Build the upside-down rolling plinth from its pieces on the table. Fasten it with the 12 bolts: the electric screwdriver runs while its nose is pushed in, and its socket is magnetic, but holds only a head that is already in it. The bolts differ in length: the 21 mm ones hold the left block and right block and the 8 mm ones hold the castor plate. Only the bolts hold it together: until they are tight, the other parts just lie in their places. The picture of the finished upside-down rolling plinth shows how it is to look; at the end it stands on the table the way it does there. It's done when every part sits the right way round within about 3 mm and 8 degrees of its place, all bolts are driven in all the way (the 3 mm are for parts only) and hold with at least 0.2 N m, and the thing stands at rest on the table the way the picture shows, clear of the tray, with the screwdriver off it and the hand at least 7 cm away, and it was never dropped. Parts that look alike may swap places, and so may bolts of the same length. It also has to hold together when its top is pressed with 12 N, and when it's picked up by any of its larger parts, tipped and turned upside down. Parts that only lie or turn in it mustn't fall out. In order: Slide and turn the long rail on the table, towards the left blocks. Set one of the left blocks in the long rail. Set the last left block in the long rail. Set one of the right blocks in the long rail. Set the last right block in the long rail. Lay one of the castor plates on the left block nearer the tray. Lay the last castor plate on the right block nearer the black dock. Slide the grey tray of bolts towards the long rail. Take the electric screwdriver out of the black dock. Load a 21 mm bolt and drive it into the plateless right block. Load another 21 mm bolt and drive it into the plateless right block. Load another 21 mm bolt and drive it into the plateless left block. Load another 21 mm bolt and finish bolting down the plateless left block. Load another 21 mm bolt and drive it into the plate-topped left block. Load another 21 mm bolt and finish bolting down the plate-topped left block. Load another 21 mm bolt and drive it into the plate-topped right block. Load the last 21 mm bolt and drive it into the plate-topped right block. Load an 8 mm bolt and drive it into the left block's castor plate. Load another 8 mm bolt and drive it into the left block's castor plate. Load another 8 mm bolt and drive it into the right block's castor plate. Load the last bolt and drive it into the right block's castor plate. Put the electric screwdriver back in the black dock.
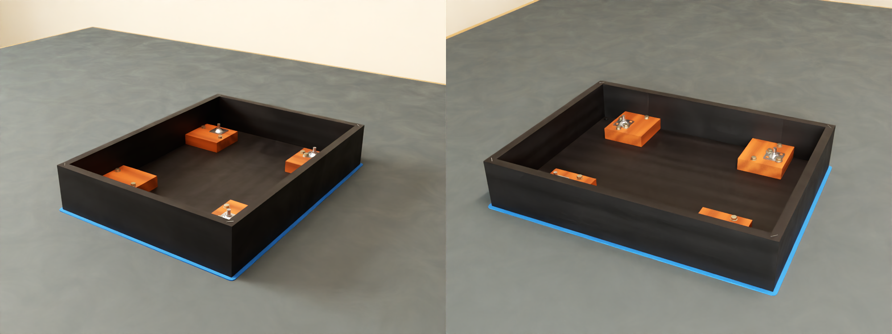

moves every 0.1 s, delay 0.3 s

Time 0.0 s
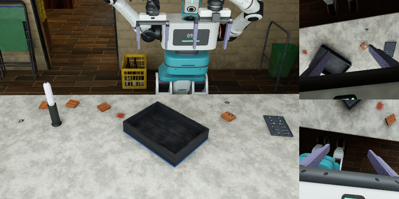C534 R503623562500600500400500499128e447566612 L568609529500600499600500502128e624576566

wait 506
R500496500 L500496500
R500490500e500490500 L500490500e500490500
R500483500e499481500 L500483500e501482499
R500478500e499476500 L500478500e502477499
R500475500e500474500 L500475500e501473500
R500471500e499470500 L500471500e501469500
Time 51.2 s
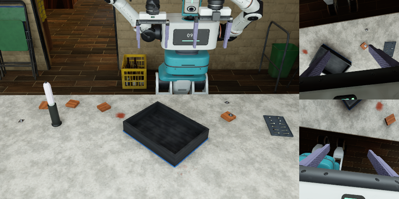C534 R503620562500600500400500499128e447562612 L568605529500600499600500502128e624572566

R500468500e498466499 L500468500e501467498
R500467500e497462498 L500467500e503464496
R500468500e495460497 L500468500e505463494
R500470501e493459496 L500470500e507463492
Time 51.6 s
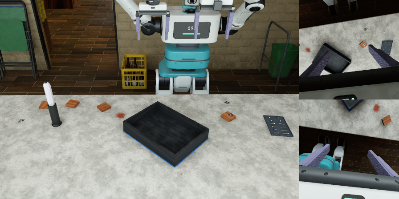C534 R503609562500600500400500499128e447554612 L568595529500600499600500502128e623563567

R500473500e491459496 L499472499e508464490
R500478500e490461495 L499477499e509467488
R500484500e489466495 L499483499e510473487
R500490500e489473495 L499489499e510479487
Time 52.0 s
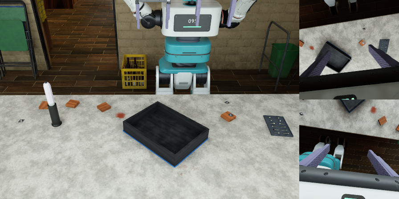C534 R503595562500600500400500499128e449542613 L568581529499600498600501502128e622550569

Re491481495 Le509487489
Re493489496 Le507493492
R500500500
hold
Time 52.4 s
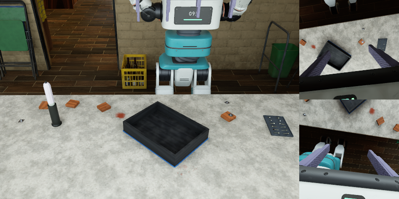C534 R503587562500600500400500499128e448533613 L568573529499600499600501502128e622541568

hold
hold
hold
hold
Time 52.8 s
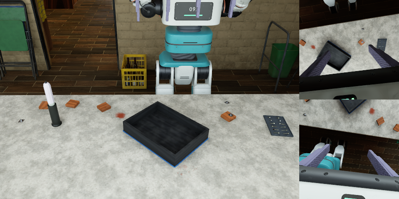C534 R503587562500600500400500499128e446530612 L568573529500600499600500502128e624540565

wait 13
L502502499
L507508496498501501500e513499502
L514516492496503501500e524497506
L522524487495504502500e533499507
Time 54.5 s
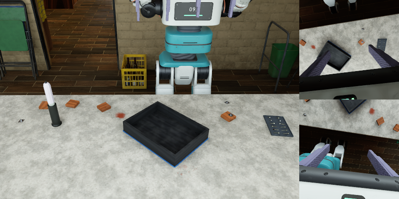C534 R503587562500600500400500499128e446530612 L568573529500600499600500502128e624540566

L527530484494505502500
L530534483492506502500
L531536482492506502500
L532536481492506502500
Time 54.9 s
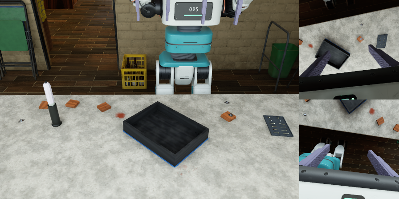C534 R503587562500600500400500499128e446530612 L575581525498600493600502497128e634539567

L532536481492506502500
L532537482491506502500
L532537482491506501500
L532536482492506501500
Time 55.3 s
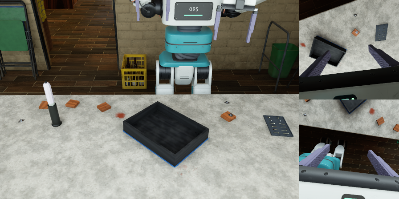C534 R503587562500600500400500499128e446530612 L591600516493597479599504486128e657551569

L531536481492505501500
L531536481491505501500
L530534482491505500500e523521518
L528530485492505500500
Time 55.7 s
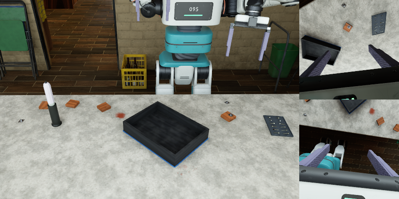C534 R503587562500600500400500499128e446530612 L605616507488594467597504477128e671564575

L523525487494504500500
L516519490495502500500
L510511493497501500500
L505504497
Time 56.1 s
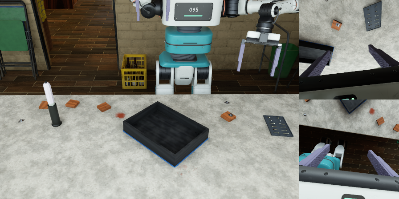C534 R503587562500600500400500499128e447531612 L618630500485589457595501469128e680573582

hold
hold
hold
hold
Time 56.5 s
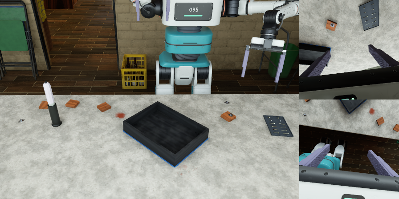C534 R503587562500600500400500499128e447530612 L620633499484588455595500468128e681575583

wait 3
R499500500 L499500500 B500500497
R498500501500501500500 L496500499499501500500 B500500492
R496500503500502500500 L491500497499502500500 B500500485
R494500505500502500500 L488500495500502500500 B500500478
R492500506500502500500 L486500494500503500500 B500500472
R492500506500503500500 L485500495500503500500 B500500466
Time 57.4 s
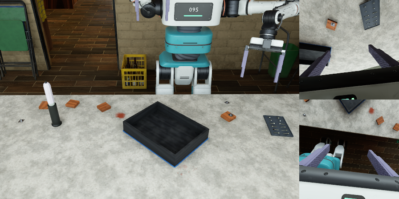C534 R502587563500600500400500501128e446531613 L618633498484588455594500466128e680575582

R493500506500503500500 L486500496500503500500 B500500459
R494500507500503500500 L486500496500503500500 B500500453
R494500507500503500500 L486500497500502500500 B500500448
R495500506500502500500 L487500498500502500500 B500500443
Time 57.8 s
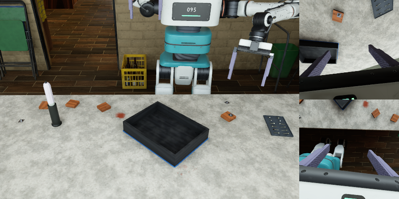C534 R493587570500600500401500513128e442533626 L600633491478588457589500455128e672574568

R496500506500502500500 L488500498500502500500e491495495 B500500439
R496500506500502500500 L488499499500502500500 B500500434
R496500506501502500500 L489499501499502500500 B500500430
R497500506501502500500 L490500501499502500500 B500500427
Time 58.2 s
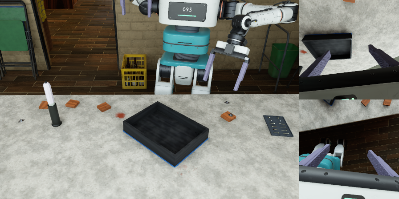C534 R479587587500600500407500536128e440535654 L565633485469588464577501436128e649573542

R499500505500502500500 L491500501500502500500 B500500425
R499500504 L493500501 B500500422
R499500504500501501500 L494500502500501500500 B500500420
R499500504 L495500502 B500500419
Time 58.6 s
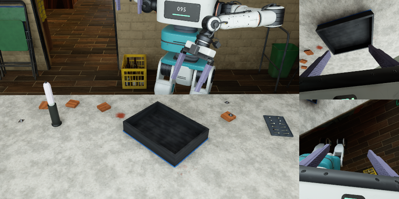C534 R470587605500600500417500555128e444537675 L532633487462588471561500421128e629573528

R499499503500501500500 L497500501500501501500 B500500418
L498500501 B500500418
B500500419
R501500500 L500499500499500500500 B500500420
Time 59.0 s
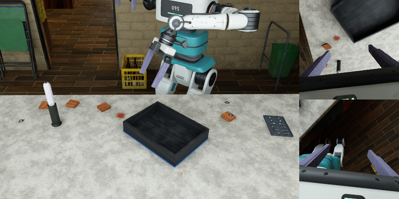C534 R464587630500600500434500575128e456538703 L493633500456588482538500407128e596573513

R501500499 L501499499 B500500421
R500500499 L502500498 B500500423
R499500498501499500500 L503500497500499500500 B500500426
R499500496 L504500496 B500500429
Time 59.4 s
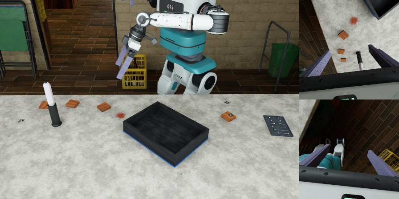C534 R465587654500600500456500590128e476538727 L459633521453588494512500401128e563573508

R499500495500499500500 L505500494500499500500 B500500433
R498500496500498500500 L505500493500498500500 B500500437
R498500495500498500500 L505500493 B500500441
R497500494500498500500 L506500492500498500500 B500500446
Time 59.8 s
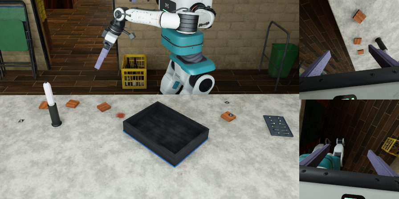C534 R471587674500600500477500597128e498537743 L436633546453588505490500401128e534573509

R497500494500498500500 L506500490500498500500 B500500452
R496500494500498500500 L506500489500498500500 B500500458
R495500493500498500500 L506500488500497500500 B500500464
R495500493500497500500 L506500488501497500500 B500500470
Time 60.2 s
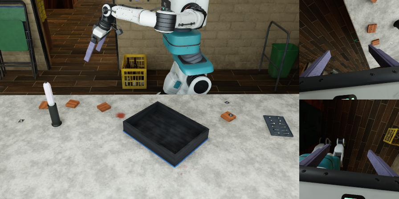C534 R478587687500600500492500600128e517536750 L423633566454588512474500403128e513573514

R495500493500497500500 L505500487501498500500 B500500476
R495500493500498500500 L506500487500498500500 B500500482
R495500492500497500500 L506500486500497500500 B500500489
R495500492500497500500 L506500485500497500500e511498492 B501500496
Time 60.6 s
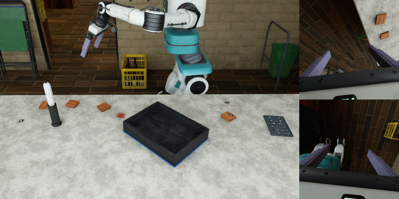C534 R482587694500600500500500600128e528534752 L417633577455588516467500406128e503574517

R495500492500497500500 L506500486500497500500 B507500500
R495500494 L505501489 B519500500
R495501497500499500500 L501502494500499500500 B533500500
L498502497 B545500500
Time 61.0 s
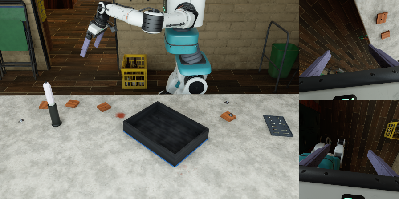C534 R481587693501600500500500600128e530531750 L418633576455588516467500406128e503574515

B554500500
R499500500 B559500500
B560500500
L500500501 B558500500
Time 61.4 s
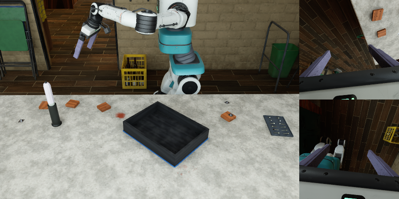C534 R467587691500600500497500600128e515530748 L406633572454588515470500405128e492575513

B552500500
B544500500
B533500500
B520500500
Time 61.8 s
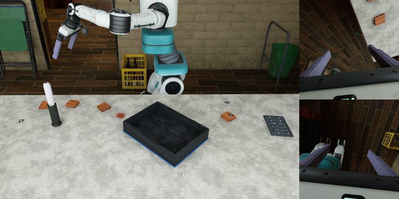C534 R440587690500600500497500600128e489530747 L379633571454588515470500405128e466575512

hold
R502499499 L503499498500499500500 B500500504
R500499497500499501500 L504499495 B499500510
R496500494500498500500 L504500490500498500500 B500500517
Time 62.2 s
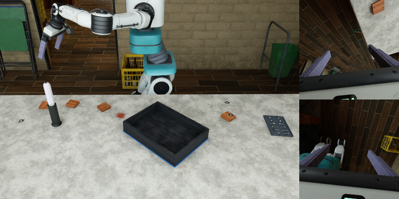C534 R424587689501600500498500600128e473530747 L363633571455588515470500405128e450575511

R494500493500497500500 L505501487500497500500 B500500524
R495500492500497500500 L507500486500497500500 B500500531
R496500492500497500500 L508499487500497500500 B501500537
R496500492500497500500 L508500487500497500500 B501500542
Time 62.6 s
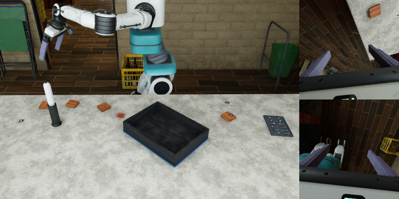C534 R422587685500600500491500600128e466529744 L368633563454588512476500403128e459575507

R496500492500498500500 L508501488500498500500 B500500548
R497500492500498500500 L509500490500498500500 B500500554
R498500492500497500500 L509499490500497500500 B500500559
R498500493500497500500 L508500491 B500500563
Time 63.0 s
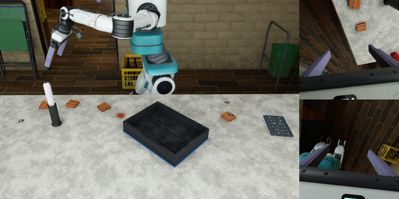C534 R415587673500600500477500597128e455528737 L380633544452588505490500401128e475576502

R499500493 L508501492500498500500 B500500567
R499500494499498501500 L508500493500498500500 B500500570
R499500494 L508500494500498500500 B500500574
R500500495500499500500 L507500496 B500500577
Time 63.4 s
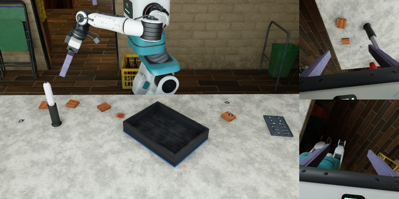C534 R410587653501600501456500590128e436527724 L403633520452588495511500401128e505578499

R500500496500498500500 L506500496500499499500 B500500579
R501500496 L505500497500499499500 B500500580
L504500499500499500500 B500500581
R501500498 L504500500500499500500 B500500582
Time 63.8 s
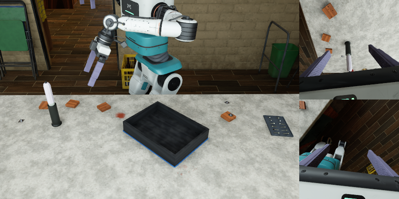C534 R408587629500600500435500576128e418526704 L436633499455588483536500407128e540579504

L503500499 B500500582
R500500499500499500500 B500500581
B500500580
R499500501500500500500 L498500501 B500500579
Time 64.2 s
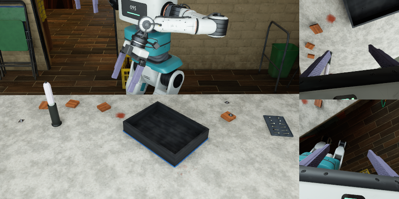C534 R414587605500600500417500556128e403526680 L475633486461588472560500420128e574579518

R499500502500501500500 L497500500 B500500576
R498500503 L495500500500501500500 B500500573
R497500504500501500500 L494500499 B500500570
R497500504500502500500 L493500499500501500500 B500500566
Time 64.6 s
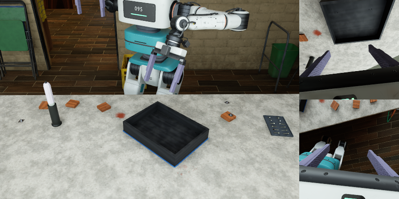C534 R425587583500600500406500533128e396526653 L513633484470588463578500437128e601579540

R497500504 L492500499500502500500 B500500562
R496500504500502500500 L490500498500502499500 B500500557
R495500504 L490500497500502499500e494494493 B500500552
R494500504500502500500 L489500496500502500500 B500500546
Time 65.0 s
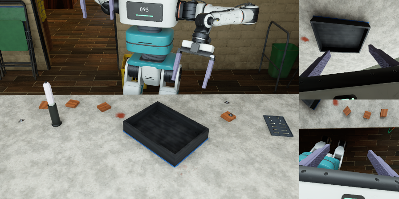C534 R437587569500600500401500514128e394526631 L544633489478588458589501455128e618579562

R494500505500503499500 L488499495500502500500 B500500541
R494500505500503499500 L488500495500502500500 B500500535
R493500505500502500500 L488500495500503500500 B500500529
R493500505500502501500 L487500494500503500500 B500500522
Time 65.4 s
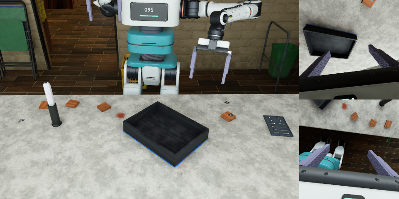C534 R447587561500600500400500500128e394527615 L563633496484588455594500467128e627577579

R492500505500503500500 L486500493500503500500 B500500515
R492500505500503500500 L485500493500503500500 B500500508
R492500505500503500500 L485500493500503500500
R493500505500503500500 L487500494
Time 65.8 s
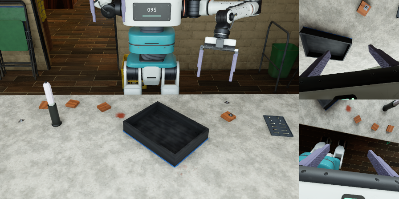C534 R451587558500600500400500495128e394529607 L571633500486588454596500472128e629576586

R495500504 L491500496499501500500
R497500502 L496500498499501500500
hold
L500500500
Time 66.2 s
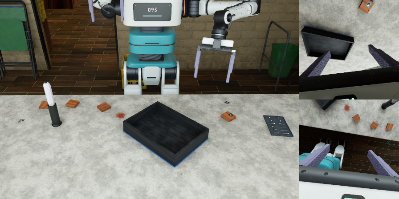C534 R448587560500600500400500499128e391530609 L566633497485588455595500469128e626575582

hold
R500500500500501500500
L500500500
hold
hold
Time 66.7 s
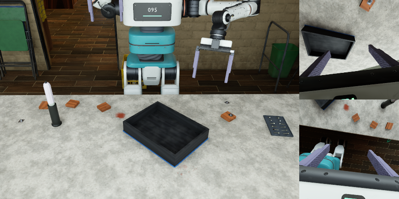C534 R448587560500600500400500499128e391531609 L565633497485588454595500468128e626575582

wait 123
L500500500500501500460
L499502500500503498460
L497504499501505496460
L494506499501509495460
L493508499501512494460
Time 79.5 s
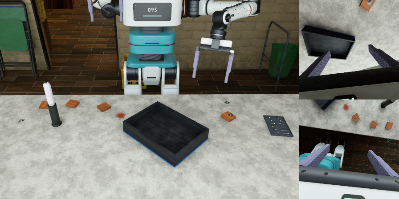C534 R448587560500600500400500500128e391530610 L565633497485588455594500467126e626575582

L492509499501514492460
L491510499502516492460
L491510498502516492460
L492510498502516492479
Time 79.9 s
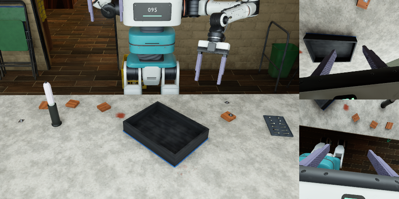C534 R448587560500600500400500500128e391530610 L563636497486590458588492453081e624575579

L491510499502516492500
L491510499501516493500
L492510498502516493500e489498490
L492510498502516493500
